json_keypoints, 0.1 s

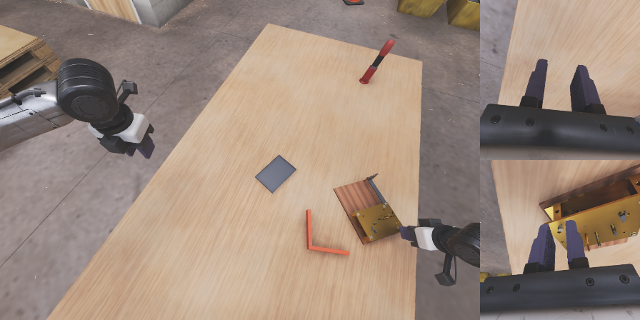R 317 -524 79, 26 2 -97, -9 100 0, 18. L 451 250 319, 0 1 -100, -12 -99 -1, 32. Base. Head 2 62. Camera 224 2 704, 47 2 -88, 3 -100 0
{"right": {"points": [285.6, -527.3, 194.7, 318.5, -543.0, 78.8, 315.1, -505.7, 78.9]}, "left": {"points": [450.9, 249.6, 438.9, 448.2, 224.5, 318.7, 454.5, 276.3, 319.1]}, "base": [0.0, 0.0, 0.000], "head": [0.035, 1.083]}

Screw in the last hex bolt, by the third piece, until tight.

{"right": {"points": [279.8, -528.5, 213.7, 313.3, -551.6, 97.8, 308.5, -499.5, 97.9]}, "base": [0.0, 0.0, 0.001], "head": [0.032, 1.082]}
